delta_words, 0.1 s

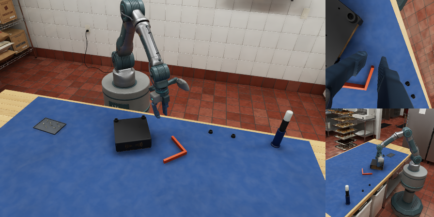R 33 758 993, 11 99 7, 84 -13 53, 30. Base. Camera 884, 2 59 81, 100 -3 0

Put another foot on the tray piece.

R right 0 tipaway 0 B500535500
